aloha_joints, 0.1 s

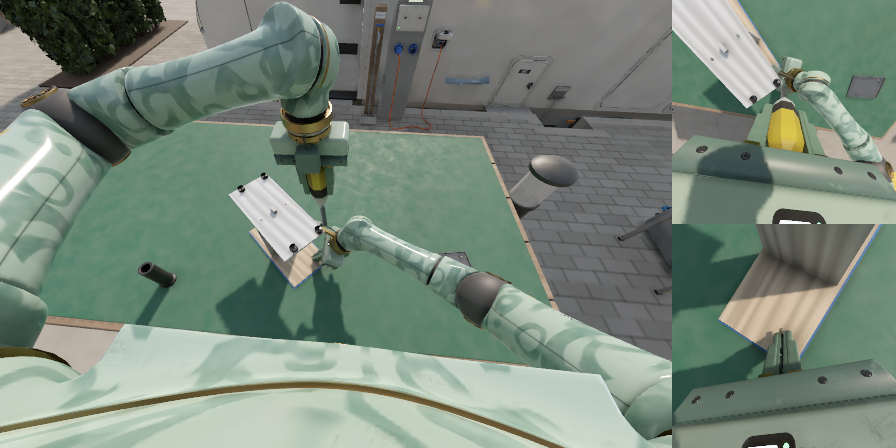R joints 40 5 -70 63 77 -58 -31, 406 95 21, 0 57 -82, 100 0 0, 2. L joints 87 26 -75 111 132 -126 128, 398 66 360, 1 -5 -100, 1 -100 5, 33. Torso joints 412. Base. Head 5 57. Camera 113 7 676, 54 5 -84, 9 -100 0
[1.512, 0.449, -1.305, 1.931, 2.310, -2.195, 2.243, 0.30, 0.698, 0.080, -1.224, 1.104, 1.344, -1.004, -0.545, 0.02, 0.412, 0.000, 0.000, 0.000, 0.094, 0.991]

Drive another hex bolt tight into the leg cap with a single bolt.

[1.484, 0.443, -1.225, 1.974, 2.315, -2.174, 2.273, 0.00, 0.696, 0.115, -1.219, 1.156, 1.355, -1.018, -0.530, 0.00, 0.413, 0.000, 0.000, 0.000, 0.095, 0.991]
